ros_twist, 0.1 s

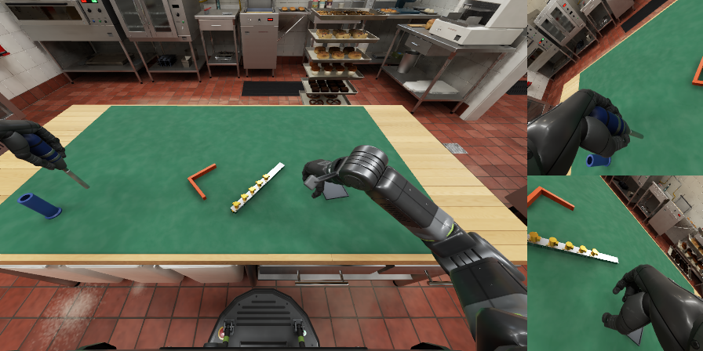R 439 -148 135, 0 0 -100, 94 34 0, 23, tips 15 20 125, 15 74 126, 6 43 74, -10 41 66, -21 39 59. L 430 544 273, 0 -1 -100, -99 -15 0, 25, tips 20 -24 125, 22 -65 126, 6 -63 124, -10 -43 56, -22 -42 51. Base. Head 0 46. Camera 104 2 588, 65 0 -76, 0 -100 0

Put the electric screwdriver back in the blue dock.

right_twist: {linear: {x: 0.000, y: 0.000, z: 0.000}, angular: {x: 0.00, y: 0.00, z: 0.00}}
right_gripper: {position: 0.023}
right_thumb: {thumb_x: 0.000, thumb_y: 0.000, thumb_z: 0.000}
right_index: {index_x: 0.000, index_y: 0.000, index_z: 0.000}
right_middle: {middle_x: 0.000, middle_y: 0.000, middle_z: 0.000}
right_ring: {ring_x: 0.000, ring_y: 0.000, ring_z: 0.000}
right_little: {little_x: 0.000, little_y: 0.000, little_z: 0.000}
left_twist: {linear: {x: -0.012, y: 0.189, z: 0.006}, angular: {x: -0.05, y: 0.00, z: 0.37}}
left_gripper: {position: 0.009}
left_thumb: {thumb_x: -0.020, thumb_y: -0.002, thumb_z: 0.000}
left_index: {index_x: 0.000, index_y: 0.000, index_z: 0.000}
left_middle: {middle_x: 0.000, middle_y: 0.000, middle_z: 0.000}
left_ring: {ring_x: 0.000, ring_y: 0.000, ring_z: 0.000}
left_little: {little_x: 0.000, little_y: 0.000, little_z: 0.000}
cmd_vel: {linear: {x: 0.000, y: 0.000}, angular: {z: 0.00}}
head: {pan: 0.00, tilt: 0.00}
